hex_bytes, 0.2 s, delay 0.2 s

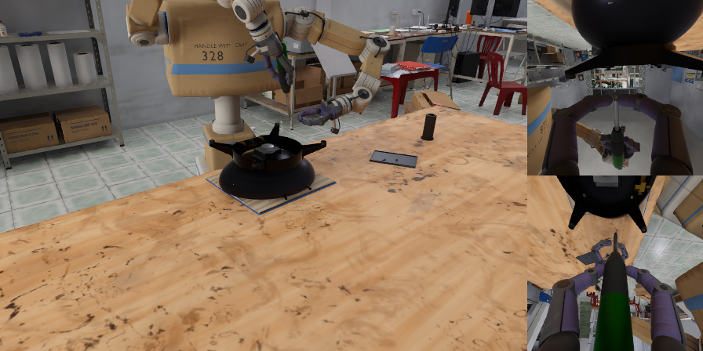R 60 251 1177, 41 87 27, -60 4 80, 26, tips 0 -22 146, 0 21 146. L 115 390 1205, -88 18 -45, 45 0 -89, 6, tips 0 11 130, 0 -11 131. Base. Camera 542, 0 43 90, 100 0 0

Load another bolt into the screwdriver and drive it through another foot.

800800800800800800E858008008008008008008087FD7FD800800800F45800800800800800800800800800
